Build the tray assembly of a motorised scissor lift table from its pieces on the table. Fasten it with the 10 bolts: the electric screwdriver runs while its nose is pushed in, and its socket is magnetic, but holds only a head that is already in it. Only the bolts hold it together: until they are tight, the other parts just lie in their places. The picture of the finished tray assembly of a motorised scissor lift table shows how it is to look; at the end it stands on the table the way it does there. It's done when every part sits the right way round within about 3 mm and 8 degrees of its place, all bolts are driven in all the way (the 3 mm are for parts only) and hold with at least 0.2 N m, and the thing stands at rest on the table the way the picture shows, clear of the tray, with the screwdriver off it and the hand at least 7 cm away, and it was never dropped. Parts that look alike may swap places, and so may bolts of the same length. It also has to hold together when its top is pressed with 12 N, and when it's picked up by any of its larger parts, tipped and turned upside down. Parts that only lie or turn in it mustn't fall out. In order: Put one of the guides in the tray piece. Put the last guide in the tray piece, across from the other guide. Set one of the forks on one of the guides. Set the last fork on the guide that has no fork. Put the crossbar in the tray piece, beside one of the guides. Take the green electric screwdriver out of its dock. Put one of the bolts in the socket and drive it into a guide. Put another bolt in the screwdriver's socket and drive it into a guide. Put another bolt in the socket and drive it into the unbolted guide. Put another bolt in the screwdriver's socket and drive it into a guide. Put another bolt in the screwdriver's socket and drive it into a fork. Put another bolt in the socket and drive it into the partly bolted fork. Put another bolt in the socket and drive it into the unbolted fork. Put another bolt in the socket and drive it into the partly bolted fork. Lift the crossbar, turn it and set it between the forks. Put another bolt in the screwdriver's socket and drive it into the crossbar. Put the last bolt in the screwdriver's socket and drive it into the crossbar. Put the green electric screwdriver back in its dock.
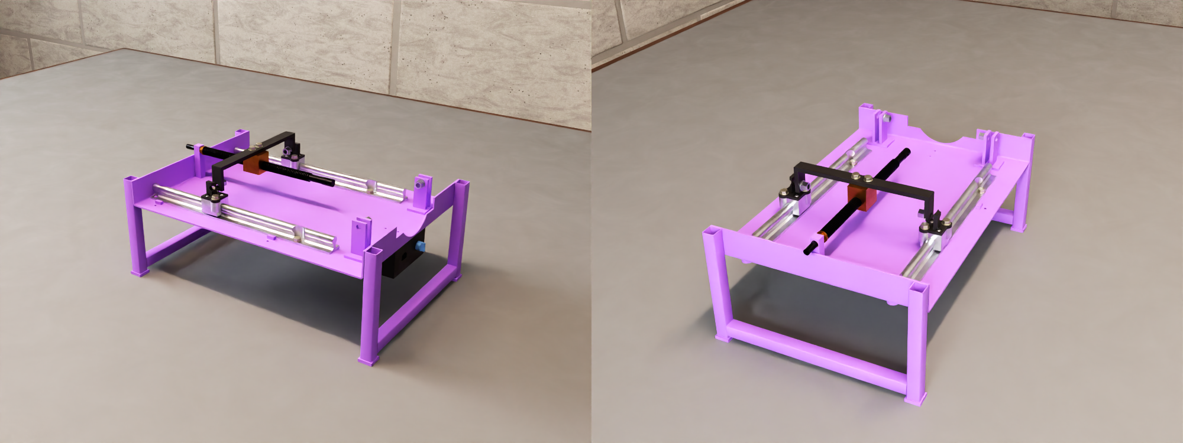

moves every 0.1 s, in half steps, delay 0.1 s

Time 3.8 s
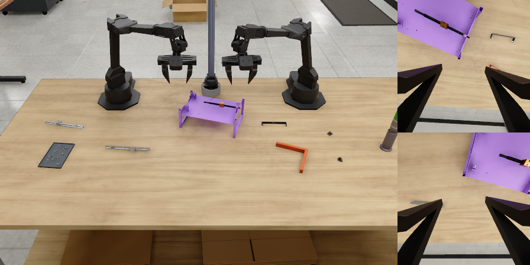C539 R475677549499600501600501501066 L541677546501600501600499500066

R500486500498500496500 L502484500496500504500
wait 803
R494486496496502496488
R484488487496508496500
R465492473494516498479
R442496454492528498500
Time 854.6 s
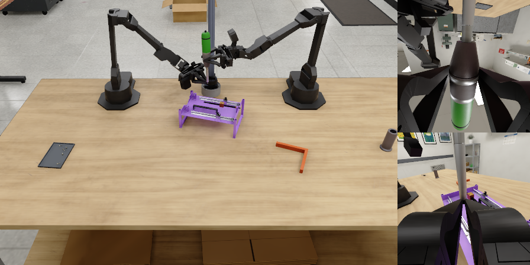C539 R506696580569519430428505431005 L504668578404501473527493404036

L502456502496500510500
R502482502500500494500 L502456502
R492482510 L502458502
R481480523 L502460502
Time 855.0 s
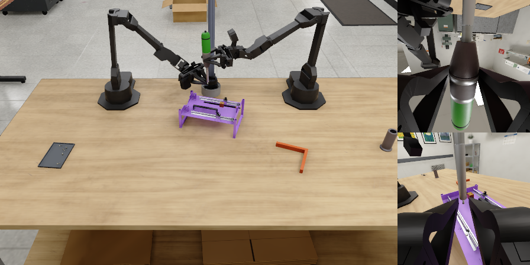C539 R505696580569519430428505431015 L504669578404502473527493404036

R459474529500496494500
R443466530500492490500 L504458500
R424466507500480488500 L518460495498498512500
R411474485500470488500 L536464489498496514500
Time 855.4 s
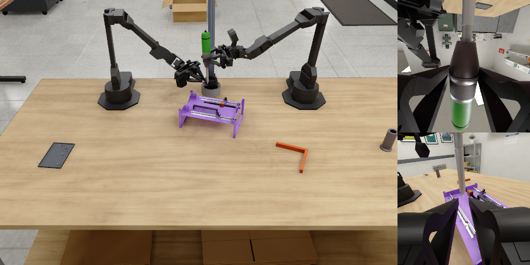C539 R499695584571518432430506429015 L504668578404501473527493404036

R405490473502466494500 L561476478499490516500
R407508475502470502500 L585482471499488518500
R426518491500476506500 L595490469499486516500
R444518500500482506500 L597498473499486516500
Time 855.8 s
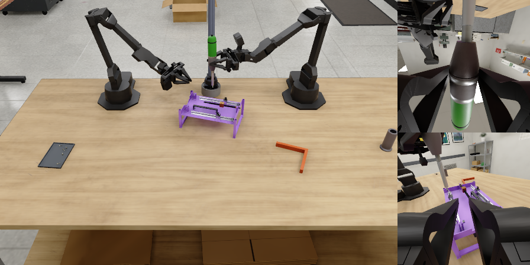C539 R484696580582518446443510418015 L514673574405500467532495406036

R466510503500488504500 L579510479498488512500
L556522488498490510500
L534524493498494508500
R500490500 L518520495
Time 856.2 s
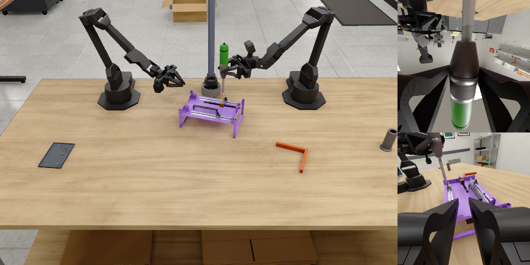C539 R479698580584521450447508415015 L524680572408498462538496408036

R502490498 L508514496
hold
L500482498
L500472500496500508500
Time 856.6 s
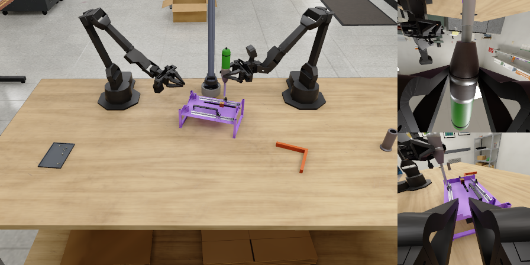C539 R479698580584521450447508415015 L525684572408498462538496408036

L498470500
hold
hold
hold
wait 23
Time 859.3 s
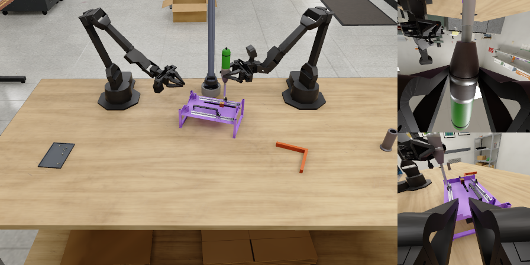C539 R479698580584521450447508415015 L525684572408498462538496408036

hold
hold
hold
hold
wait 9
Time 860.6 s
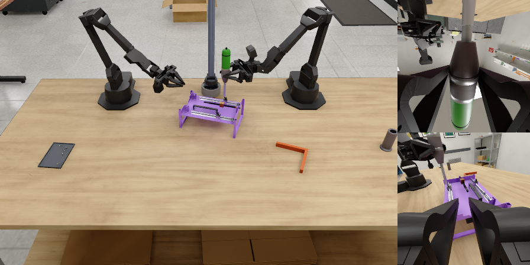C539 R479698580584521450447508415015 L525684572408498462538496408036

hold
hold
hold
hold
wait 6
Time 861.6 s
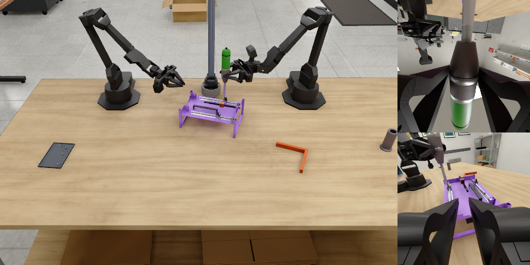C539 R479698580584521450447508415015 L525684572408498462538496408036

hold
hold
hold
hold
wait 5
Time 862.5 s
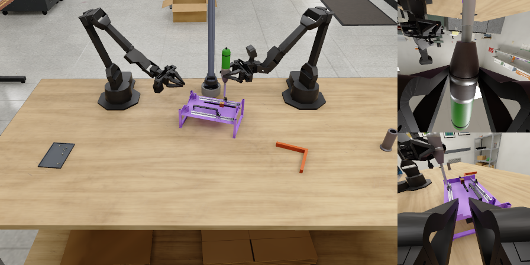C539 R479698580584521450447508415015 L525684572408498462538496408036

hold
hold
hold
hold
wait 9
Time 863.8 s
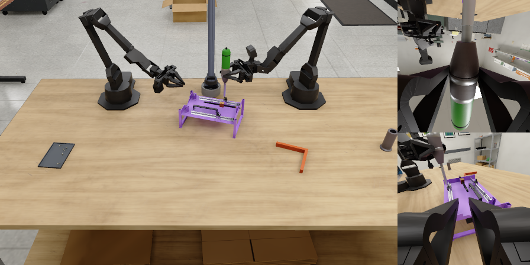C539 R479698580584521450447508415015 L525684572408498462538496408036

hold
hold
hold
hold
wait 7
